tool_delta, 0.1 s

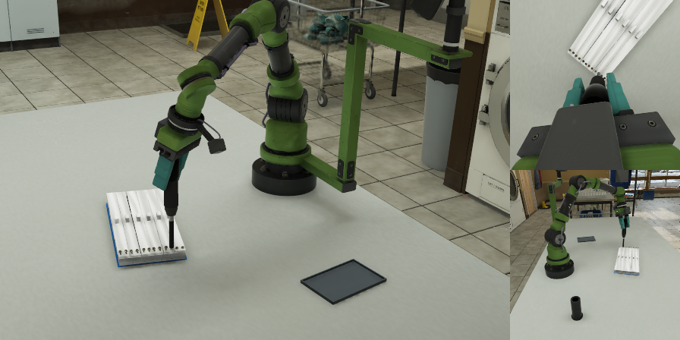R -158 591 1319, -28 95 14, 44 0 90, 37. Camera 1538, 1 40 92, 100 -3 0

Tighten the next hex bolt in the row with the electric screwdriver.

R502499494499500503463
